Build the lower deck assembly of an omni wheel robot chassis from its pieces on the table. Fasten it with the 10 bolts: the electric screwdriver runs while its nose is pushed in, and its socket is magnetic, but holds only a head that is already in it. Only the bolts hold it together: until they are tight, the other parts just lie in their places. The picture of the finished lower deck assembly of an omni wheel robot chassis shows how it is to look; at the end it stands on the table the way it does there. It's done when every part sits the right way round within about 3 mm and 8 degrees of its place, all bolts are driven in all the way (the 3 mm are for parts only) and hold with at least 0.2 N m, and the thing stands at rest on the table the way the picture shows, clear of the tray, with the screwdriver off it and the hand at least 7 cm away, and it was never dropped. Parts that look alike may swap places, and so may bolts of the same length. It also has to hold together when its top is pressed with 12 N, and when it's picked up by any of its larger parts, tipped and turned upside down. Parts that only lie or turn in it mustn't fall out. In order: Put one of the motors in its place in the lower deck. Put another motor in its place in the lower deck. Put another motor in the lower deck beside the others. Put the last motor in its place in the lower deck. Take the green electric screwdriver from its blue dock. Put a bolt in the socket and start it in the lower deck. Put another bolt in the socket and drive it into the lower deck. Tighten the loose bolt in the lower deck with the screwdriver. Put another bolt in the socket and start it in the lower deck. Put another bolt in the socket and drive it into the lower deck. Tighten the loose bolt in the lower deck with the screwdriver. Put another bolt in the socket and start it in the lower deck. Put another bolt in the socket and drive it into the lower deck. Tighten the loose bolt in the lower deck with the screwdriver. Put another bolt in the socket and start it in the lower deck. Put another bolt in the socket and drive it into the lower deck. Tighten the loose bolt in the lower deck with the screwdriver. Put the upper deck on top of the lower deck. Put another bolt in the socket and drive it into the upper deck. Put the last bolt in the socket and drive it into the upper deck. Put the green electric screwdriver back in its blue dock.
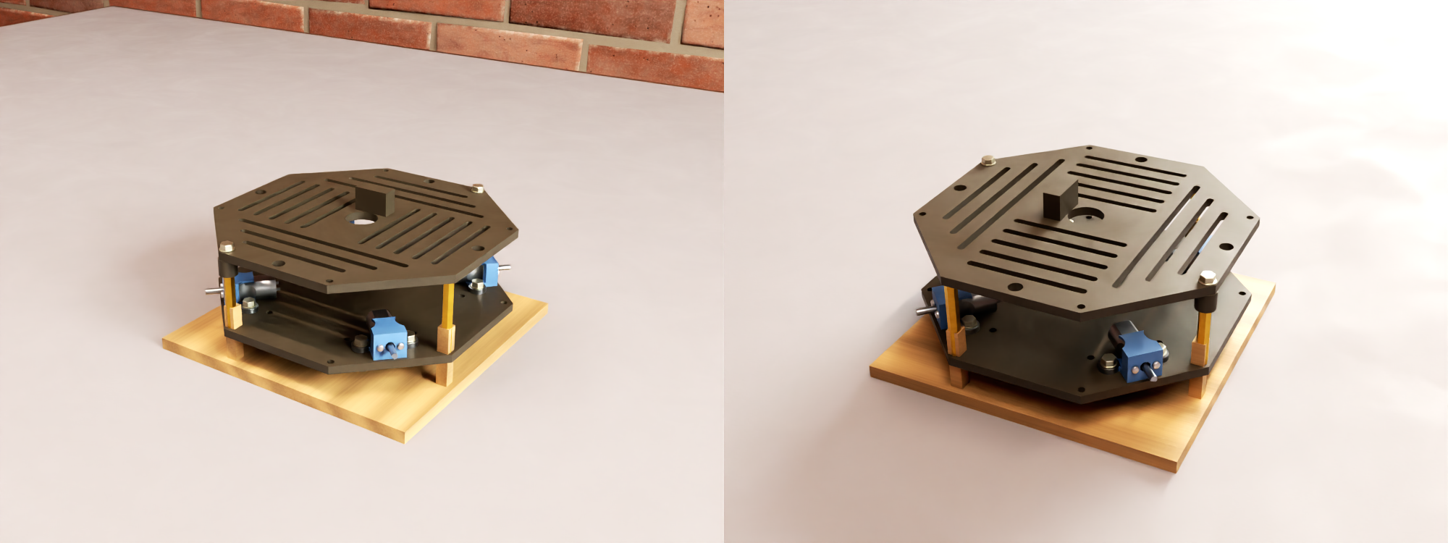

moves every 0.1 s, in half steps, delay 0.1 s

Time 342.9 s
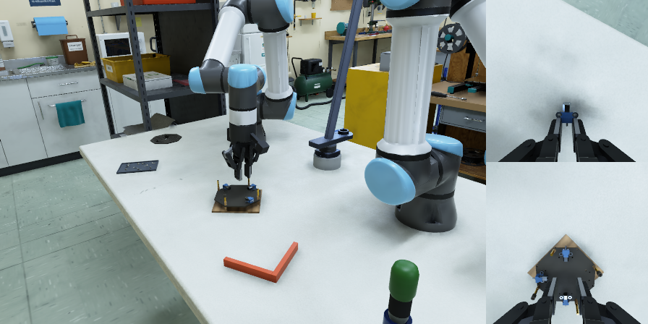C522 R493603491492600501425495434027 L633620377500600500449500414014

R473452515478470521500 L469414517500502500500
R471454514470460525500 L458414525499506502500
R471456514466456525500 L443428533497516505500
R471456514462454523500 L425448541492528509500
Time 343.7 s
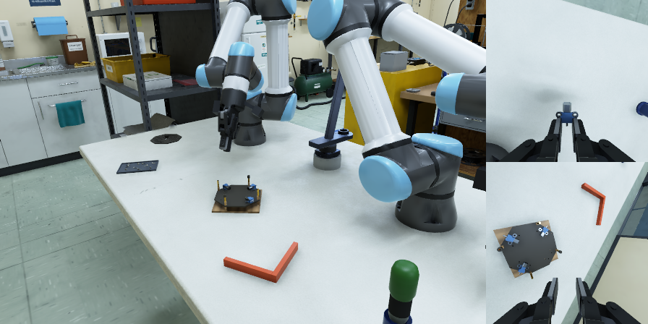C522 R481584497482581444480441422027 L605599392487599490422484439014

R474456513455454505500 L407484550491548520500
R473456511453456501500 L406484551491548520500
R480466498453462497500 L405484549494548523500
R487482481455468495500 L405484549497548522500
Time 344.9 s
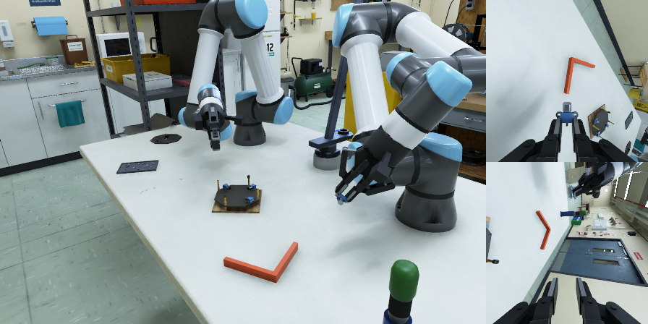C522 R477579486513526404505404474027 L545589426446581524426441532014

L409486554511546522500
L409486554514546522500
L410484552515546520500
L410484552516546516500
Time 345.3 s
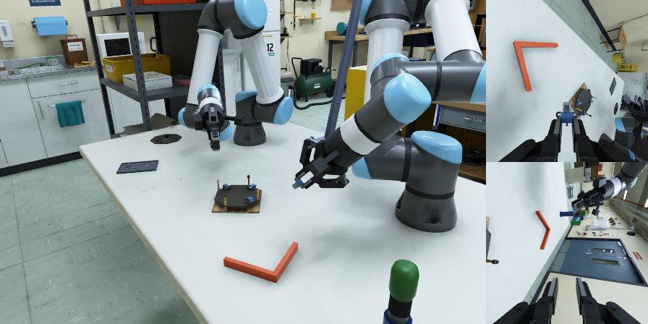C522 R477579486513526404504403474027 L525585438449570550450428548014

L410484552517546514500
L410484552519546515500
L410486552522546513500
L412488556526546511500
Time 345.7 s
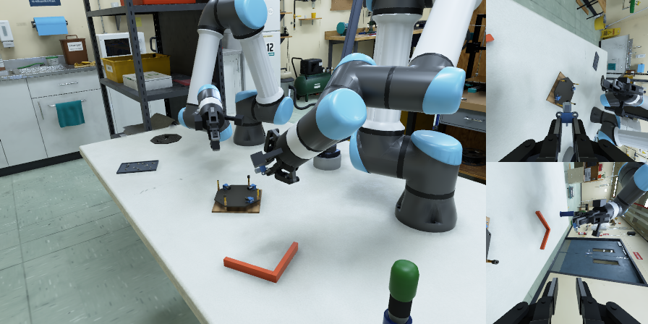C522 R477579486513526404504403474027 L505582449465558574474419552014

L419490561535542512500
L429494563546534515500
L447500563557524516500
L466506559564514513500
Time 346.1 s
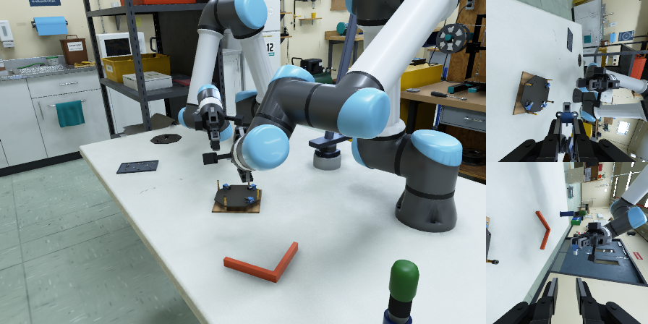C522 R477579486513526404504403474027 L491580463483529594495404529014

L480510554566508510500
R501500498 L487512550566504510500
L493510539556500507500
R500500500 L493510527543500505500
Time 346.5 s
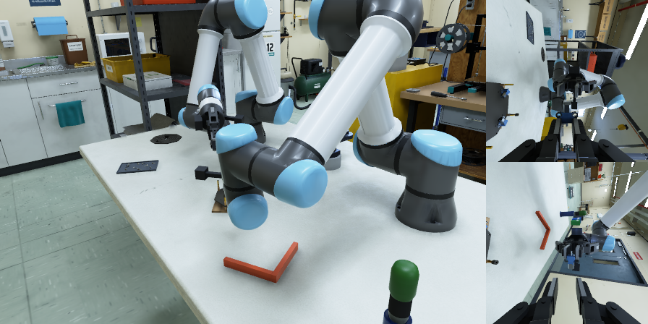C522 R477580486513526404504403474027 L487582474486485598502401485014

L496506512524500504500
hold
L500502500503500500500
hold
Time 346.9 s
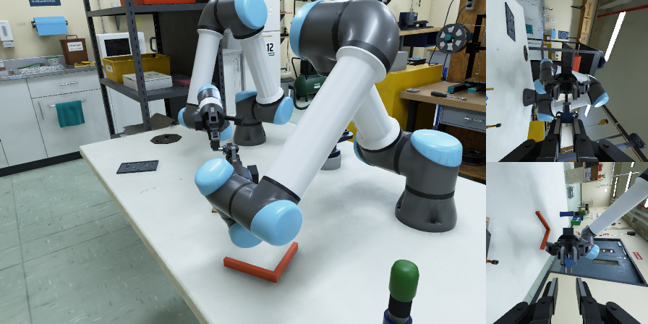C522 R477579486513526404504403474027 L487582476486474596504403475014

L499502502
hold
L500500500
hold
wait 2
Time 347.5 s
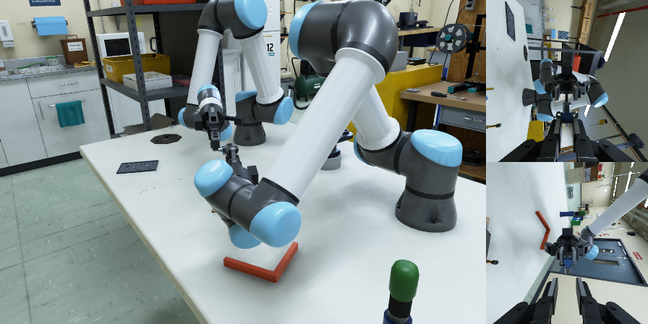C522 R477579486513526404504403474027 L487582476486474596503403474014

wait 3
R501500496500500500497
R502502487500500500507
R504504481
R506504477
R506504477
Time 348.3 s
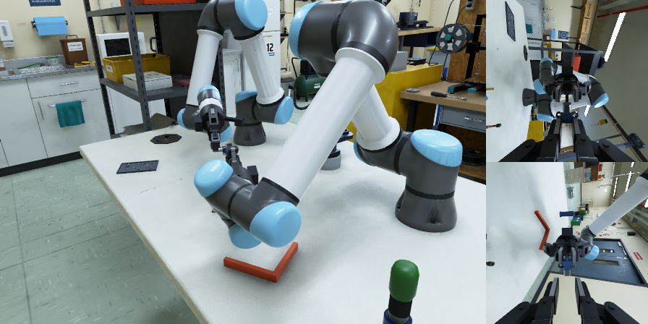C522 R478580482513526404504403474024 L487582476486474596503403474014

R502504480
R502504487
hold
hold
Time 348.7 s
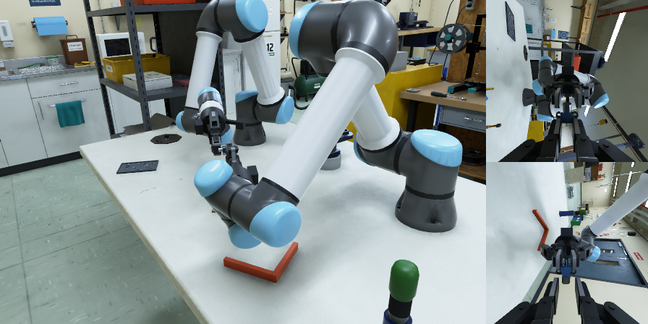C522 R478581479513526404504403474024 L487582476486474596503403474014

hold
R500500500500500500476
hold
hold
hold
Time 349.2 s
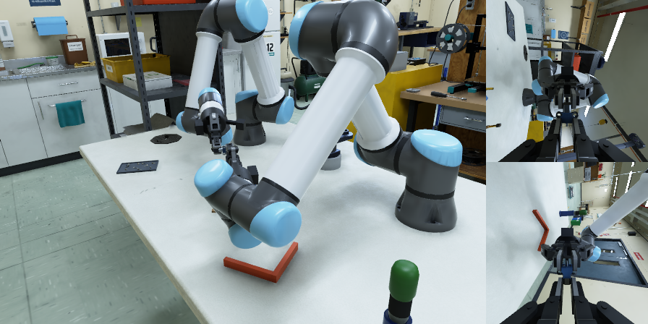C522 R478581479513526404504403474010 L487582476486474596504403474014

hold
hold
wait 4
L500500500500500500514
hold
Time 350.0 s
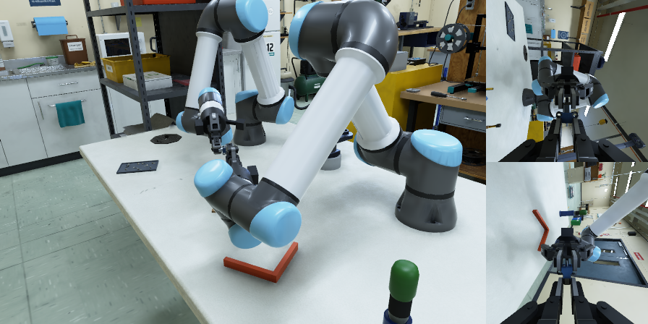C522 R478581479513526404504403474010 L487582476486474596504403474014

hold
hold
hold
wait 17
R499498504 L501502496
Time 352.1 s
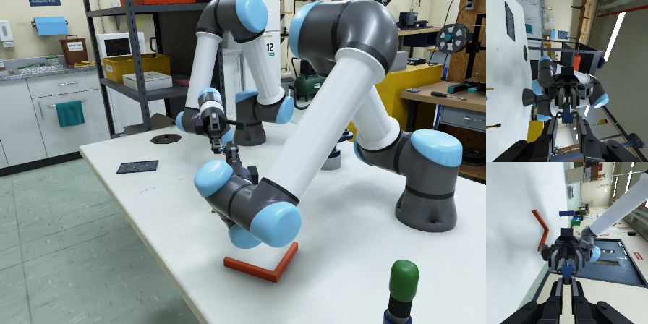C522 R478581479513526404504403474010 L487582476486474596504403474028

R496496517 L503506482
R493492534503500500500 L505508465498500499500
R492488550510500502500 L508510447490500498500
R489484558522500503500 L511508439475500497500
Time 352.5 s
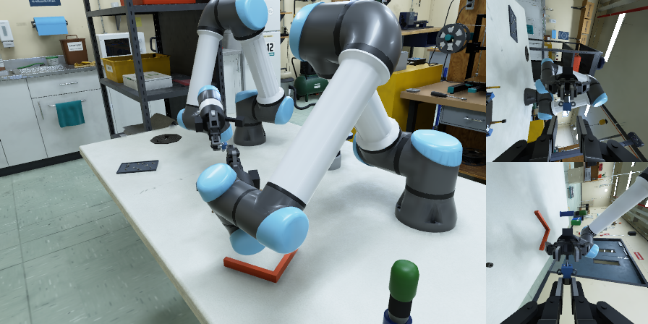C522 R477579488513531406505405470010 L488584467485480597503402480028

R490486549540500506500 L510504444459500496500
R494488540555500509500 L507498451447502492500
R496490541561496511500 L506494453439500489500
R499492543562488512500 L505494450435500491500
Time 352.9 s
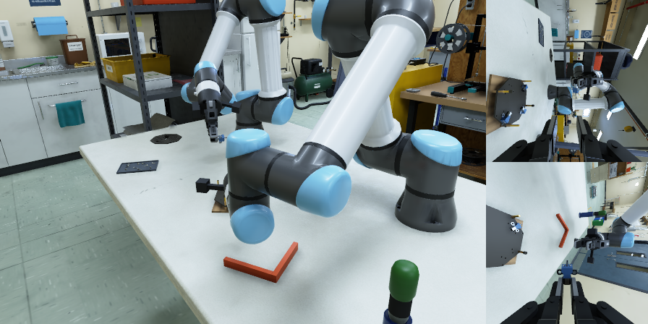C522 R475577496513559420510419442010 L490584456486513598498401513028

R502498533554472513500 L507494449434500490500
R504506522543458515500 L508494447434498490500
R506516509529448511500 L508496447434498490500
R507522500517442507500 L508500447434500490500
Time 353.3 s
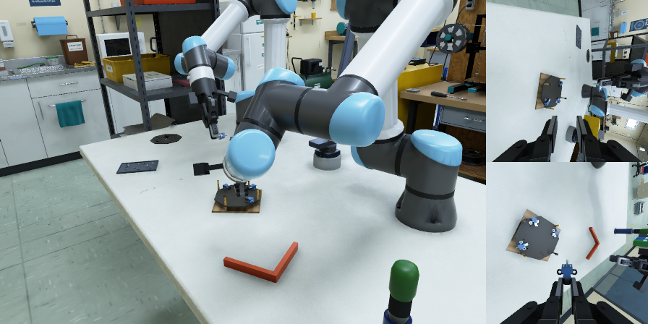C522 R476579501524582449538443427010 L492584445489557581491418556028

R507526497513438506500 L507504444432500492500
R505526496510438507500 L507506444432500492500
R505526496507438507500 L509508445434500490500
R506528495506438509500 L509512445432500489500
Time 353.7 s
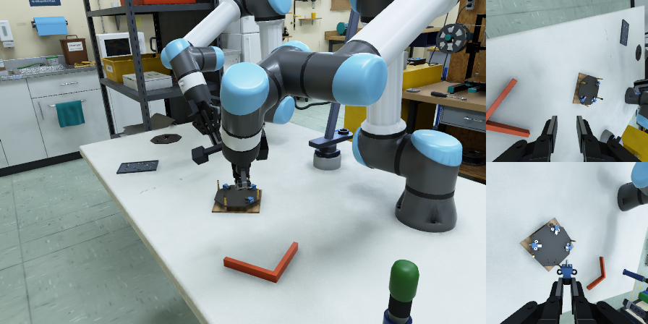C522 R477584500539587470571451449010 L494585432494589546487454588028

R505528493506440509500 L511510442434496490500
R503526495505440511500 L517504437441488491540
R503526495504438512500 L534496431455472491540
R505526493502438511500 L548484424471456492532
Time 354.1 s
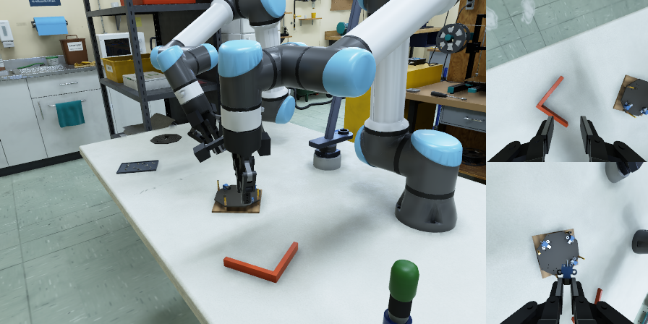C522 R478590499540591493590460486010 L498586418499600506474494596069

R505526493500440510500 L558476421486444495500
R503526495499440512500 L564474422497440498500
R503526495498438513500 L566474422498438499500
R502526494496440512500 L564474425498440499500
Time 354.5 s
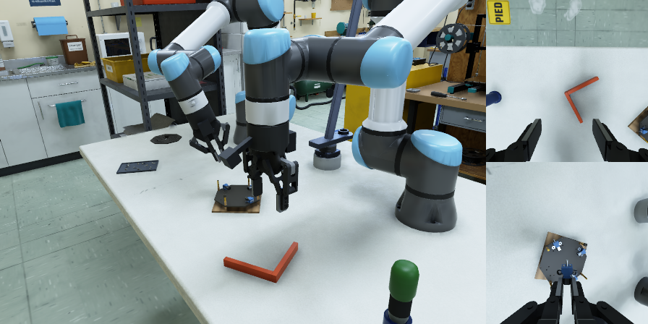C522 R479596498531594510590467529010 L512581401500600501435499576071

R502526494495438511500 L564472425498440499500
R503526492494438508500 L563472424500438497500
R503526492493440510500 L563472424501438498500
R502528494492440509500 L565472424500440500500
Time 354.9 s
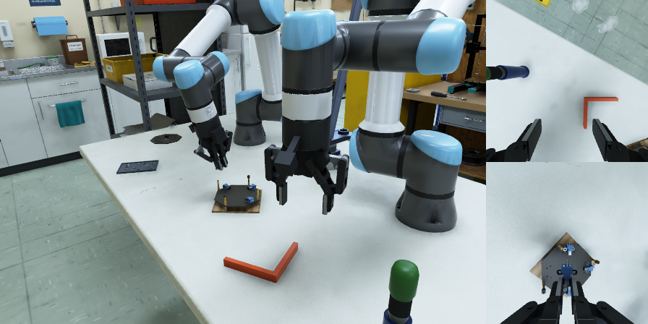C522 R479603496516597518564476573010 L528573382499600501405499532071

R502526494490440508500 L564472425498440499500
R505526493491440506500 L563472424500438497500
R506526492489438505500 L563472424501438498500
R504526491488440504500 L559472426500442500500
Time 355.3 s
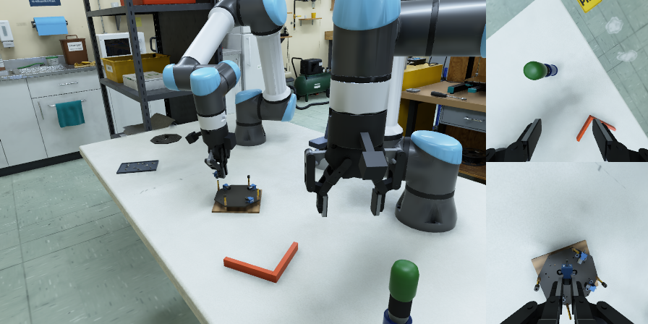C522 R480608495505598517529482594010 L540568367499600501400500491071

R503524492488440504500 L555474431498446499500
R505524493487438501500 L549478439500452497500
R505524493488440499500 L535486456501466498500
R504526491488440499500 L522490472498478499500
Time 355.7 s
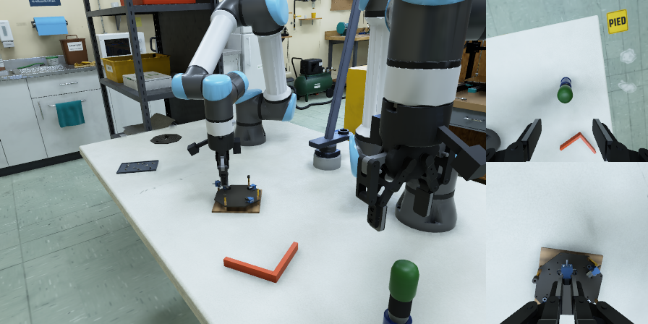C522 R481613493499600509484491598010 L551563354500600501410500457071

R504526491488440496500 L511496488498490499500
R506524492489442495500
R503520495491452496500 L500500500
R502516497495466497500 L498500499500500500500
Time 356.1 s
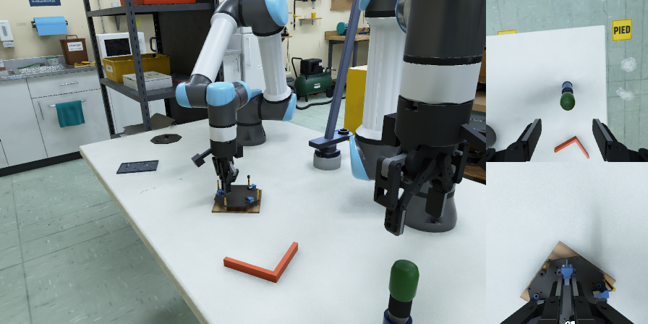C522 R482619491499600501444498583010 L552563352500600500412500452071

R501508498497482498500
L500500500
hold
hold
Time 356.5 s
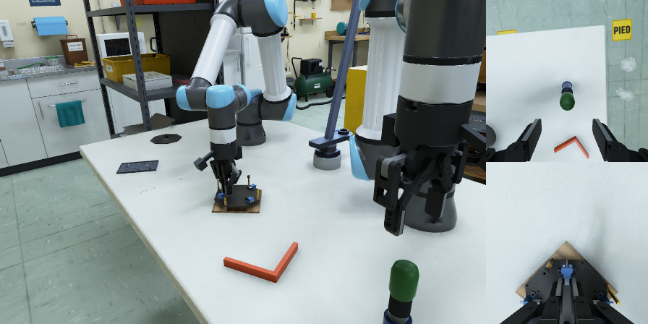C522 R482620491500600500438500578010 L552562352500600500412500452071

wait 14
R500504497501498498500
R500508497
R500508500501500498500
R500504500
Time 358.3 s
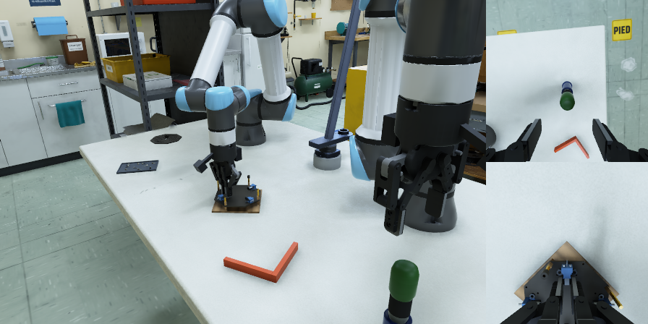C522 R482621491501600501437500578010 L552562352500600500412500452071

R500504500
R500506500
R500506500
R500506500
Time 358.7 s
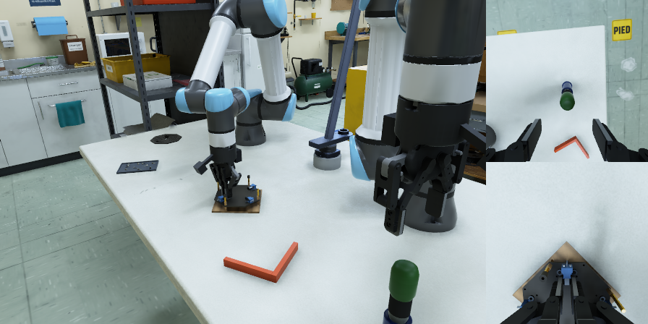C522 R482622491501600501437500578010 L552562352500600500412500452071

R500504500
R500504500
R500500500
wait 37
R500500500500500500514
R500500500500500500509
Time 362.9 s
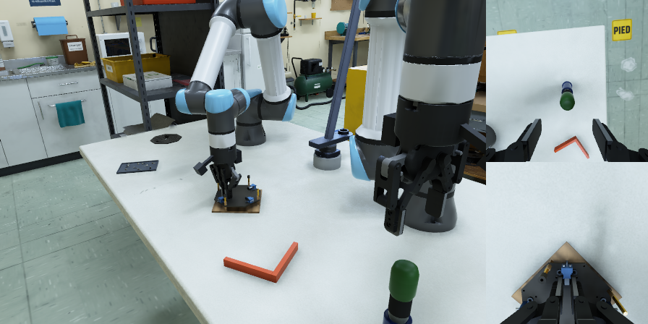C522 R482623491501600501437500578010 L552562352500600500412500452071

hold
hold
hold
hold
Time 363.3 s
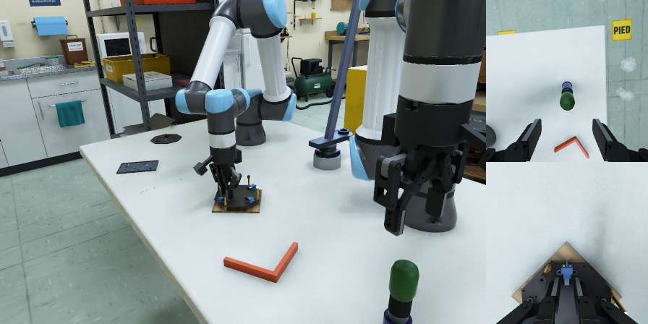C522 R482623491501600501437500578020 L552562352500600500412500452071

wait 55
L500500500500500500481
R500488500 L500510500
R500472500 L500524500
R500452500 L497544500
R500438500500500500489 L497560500
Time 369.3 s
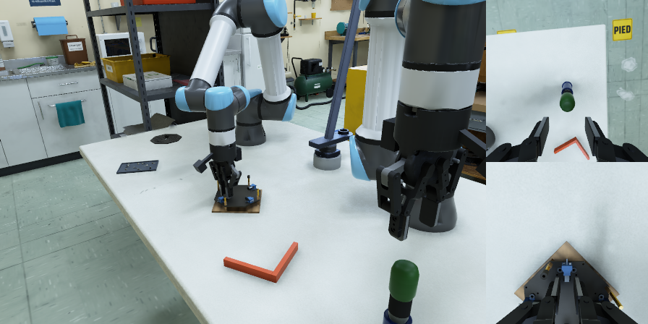C522 R482618491501600501437500578020 L552566352500600500412500452052

R496442502502502501500 L499564502
R492460509503506500500 L500558500
R476480520501516498500 L500554500
R461494531500526500500 L500552500
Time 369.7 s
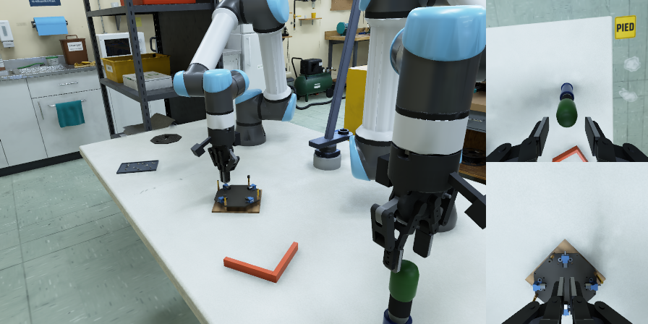C522 R480608492501600501440500580007 L552580352500600501412500452052

R445500544500538500500 L500542500
R432498555500548500500 L500532500
R423498561500554500500 L500520500
R423500561502554501500
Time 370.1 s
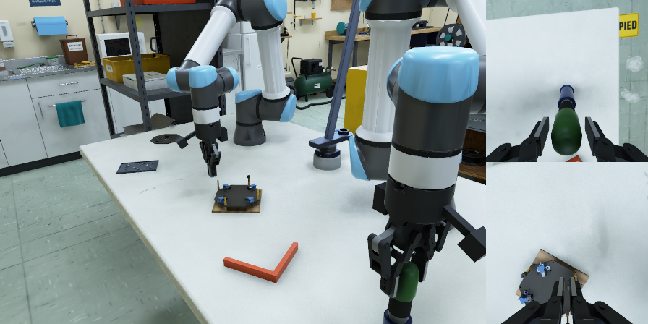C522 R467607503501600500468501595007 L552588352500600501412500452052

R422502560502554501500
R422502560502554501500
R422502560502554501500
R421502562502556501500
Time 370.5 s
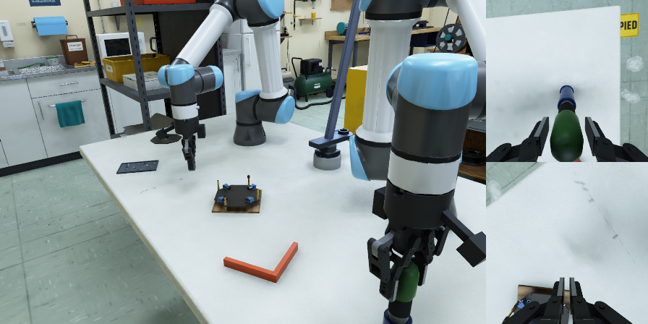C522 R447608518501600499515500599007 L552589352500600500412500452052

R421500562502556501500
R423500561502554501500
R422500560500554503500
R422498560500554503500
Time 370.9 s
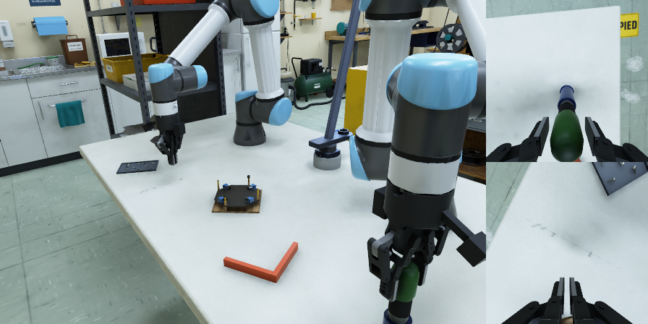C522 R432608530501600499550501586007 L552589352500600500412500452052

R422498563502554501500
R422500563502554501500
R421500562502554501500
R421502562503554500500
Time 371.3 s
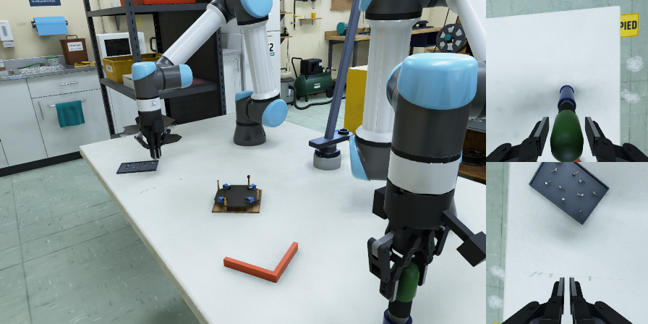C522 R415607544500600499581501558007 L552589352500600500412500452052

R426502558503552500500
R427500556502552501500
R441500547502542501500
R456506535502530501500
